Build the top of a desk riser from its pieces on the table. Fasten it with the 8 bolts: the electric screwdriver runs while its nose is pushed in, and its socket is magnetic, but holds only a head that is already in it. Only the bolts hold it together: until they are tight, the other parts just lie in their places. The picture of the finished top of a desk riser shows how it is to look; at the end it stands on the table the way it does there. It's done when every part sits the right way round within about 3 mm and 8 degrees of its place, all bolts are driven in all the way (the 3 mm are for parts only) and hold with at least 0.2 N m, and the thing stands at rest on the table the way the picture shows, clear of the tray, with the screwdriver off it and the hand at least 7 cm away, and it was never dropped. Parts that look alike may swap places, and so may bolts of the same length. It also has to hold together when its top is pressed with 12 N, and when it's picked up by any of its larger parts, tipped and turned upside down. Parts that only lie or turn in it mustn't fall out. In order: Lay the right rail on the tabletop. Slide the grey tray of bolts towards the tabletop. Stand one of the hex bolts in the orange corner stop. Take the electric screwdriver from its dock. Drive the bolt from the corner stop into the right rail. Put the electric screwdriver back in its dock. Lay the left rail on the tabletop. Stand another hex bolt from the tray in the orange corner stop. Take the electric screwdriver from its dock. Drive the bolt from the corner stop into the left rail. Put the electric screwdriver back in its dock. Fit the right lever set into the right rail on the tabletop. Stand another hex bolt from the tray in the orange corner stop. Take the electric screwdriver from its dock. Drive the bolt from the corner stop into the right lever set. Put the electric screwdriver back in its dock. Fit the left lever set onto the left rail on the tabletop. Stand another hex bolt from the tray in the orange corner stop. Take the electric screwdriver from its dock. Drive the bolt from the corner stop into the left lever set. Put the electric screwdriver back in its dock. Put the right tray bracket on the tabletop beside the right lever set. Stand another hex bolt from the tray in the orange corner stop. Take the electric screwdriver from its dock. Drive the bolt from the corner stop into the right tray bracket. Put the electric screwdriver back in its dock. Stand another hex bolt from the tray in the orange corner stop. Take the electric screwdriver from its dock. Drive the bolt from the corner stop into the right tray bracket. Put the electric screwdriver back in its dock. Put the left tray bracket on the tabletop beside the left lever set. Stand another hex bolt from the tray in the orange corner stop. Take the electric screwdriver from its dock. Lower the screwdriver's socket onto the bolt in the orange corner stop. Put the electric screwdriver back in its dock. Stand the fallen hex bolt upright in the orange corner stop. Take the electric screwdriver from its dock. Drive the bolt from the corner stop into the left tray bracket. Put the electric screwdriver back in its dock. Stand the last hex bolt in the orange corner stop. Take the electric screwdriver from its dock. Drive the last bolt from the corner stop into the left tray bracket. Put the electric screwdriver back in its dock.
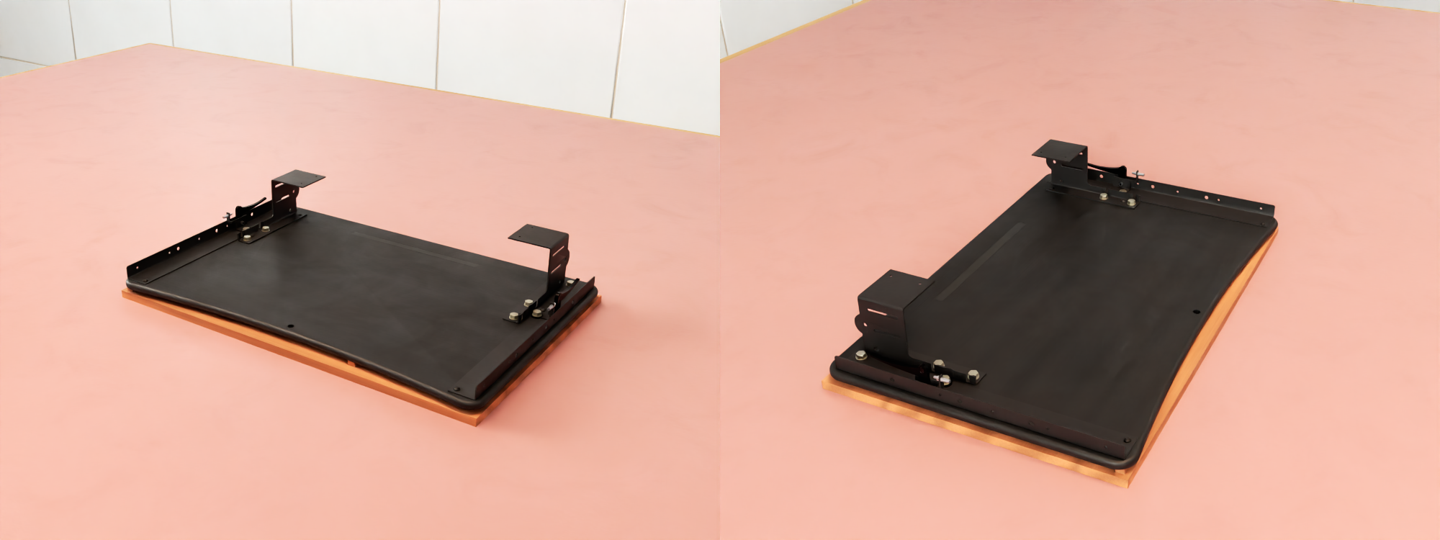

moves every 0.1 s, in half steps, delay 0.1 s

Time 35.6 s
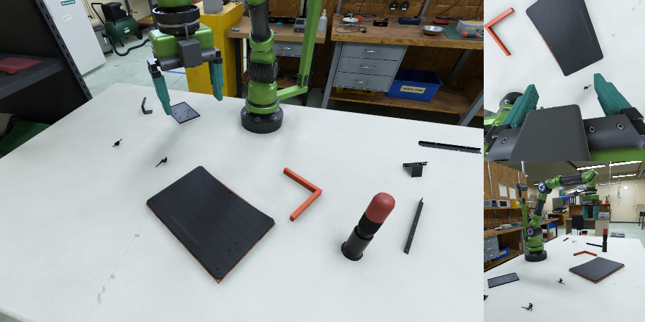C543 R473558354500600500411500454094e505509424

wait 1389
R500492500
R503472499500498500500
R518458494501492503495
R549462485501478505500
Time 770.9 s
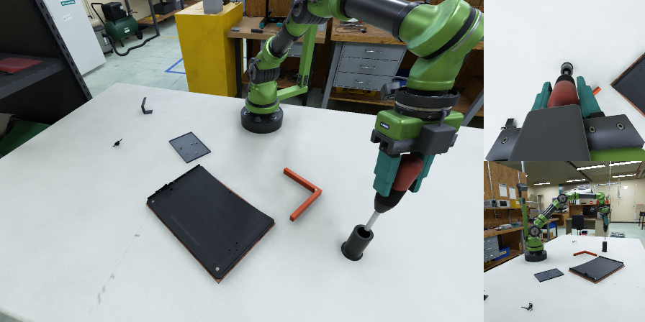C543 R560577312503597476401500487041e536526401

hold
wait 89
R497488510500496500500
R493476524502490501500
R487480548502480501500
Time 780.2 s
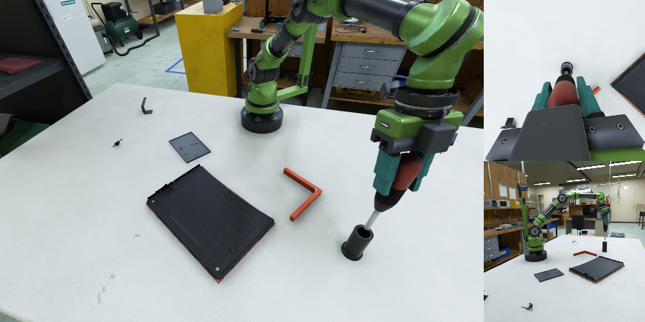C543 R560576313504597476401500486041e536525401

R481496573502470501500
R478508590502464501500
R477516599503462502500
R479524597503460502500
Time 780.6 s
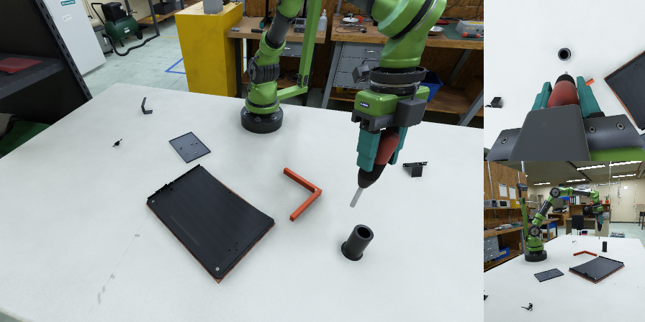C543 R556575327508597478406500466041e530514415

R475528590503462499500
R479528581503466499500
R481524570502472501500
R488524551500480500500
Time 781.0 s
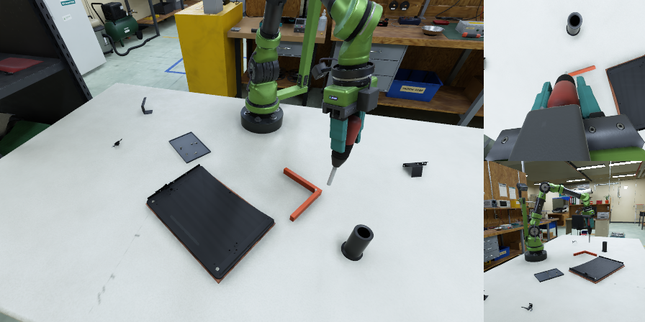C543 R551581347513597482420500441041e523506430

R491524530500488500500
R494516513
R498504503
hold
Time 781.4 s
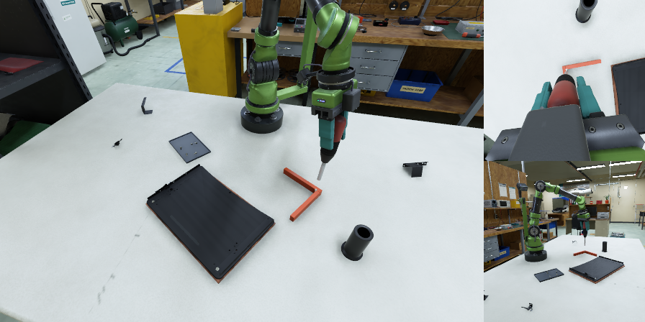C543 R549586355515597483426500433041e521505436

R500498500
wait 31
R500506500
R500524500500498500500
R500534500
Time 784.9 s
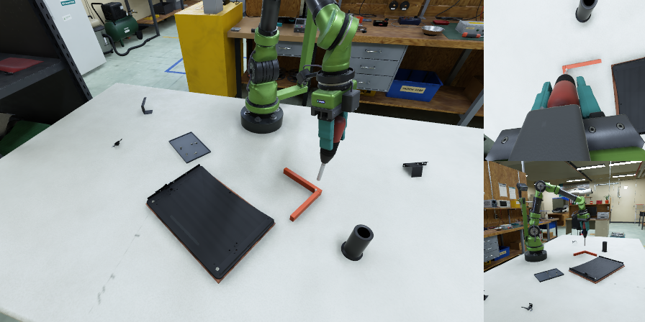C543 R549587355515597483426500433041e521505435

R498532499
R498524499
hold
hold
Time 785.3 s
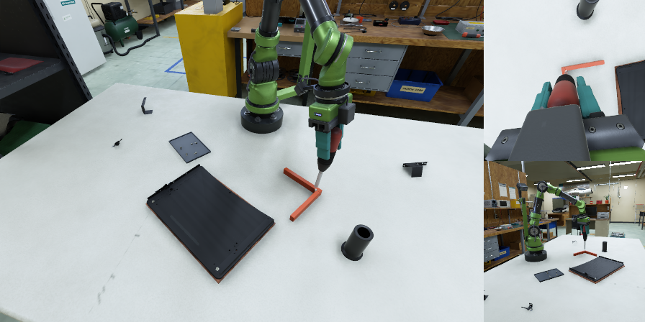C543 R548594355515597483427500432041e522506433

hold
hold
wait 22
R499498502501500498500
hold
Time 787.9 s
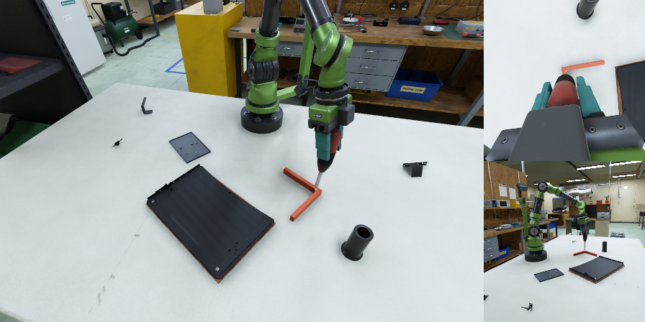C543 R548594355515597484427500432041e522506433

R497500501
R498502499
R500504500
R500504500
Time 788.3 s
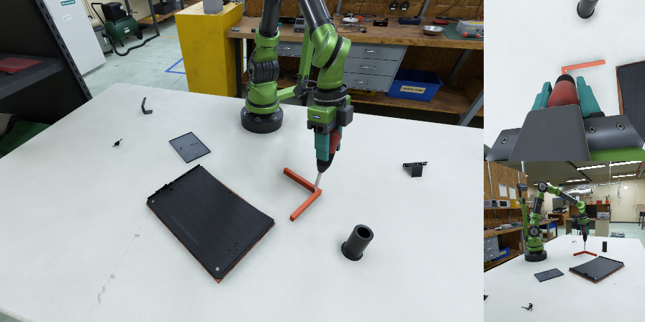C543 R548595355516597484427501432041e522506432

R500502500
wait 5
R500498500
hold
R500500500
hold
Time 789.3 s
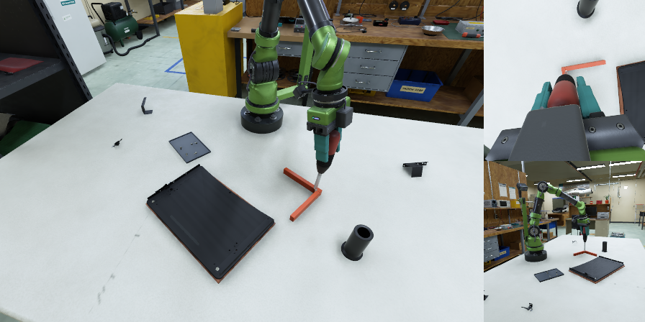C543 R548595355516597484427501432041e522506432

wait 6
R500500500
hold
hold
hold
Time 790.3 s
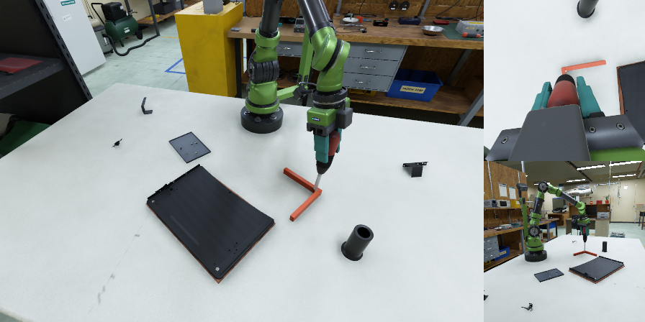C543 R548596355516597484427501432041e522506432

hold
hold
hold
hold
hold
R500500500
hold
hold
hold
hold
hold
hold
hold
R500500500
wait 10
R502498501
R504496500
R505488499
R502476497
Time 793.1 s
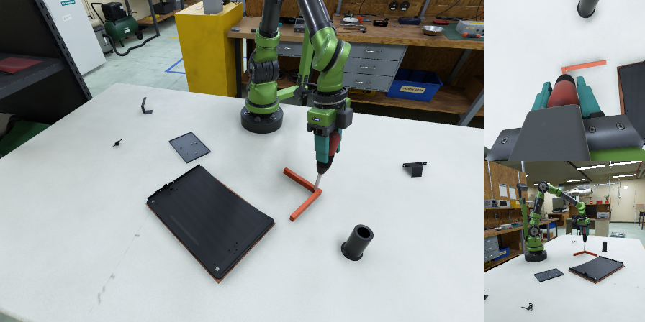C543 R549596355516597484427501432041e522506432

R499468497
R499466502
R500468500
R500476500
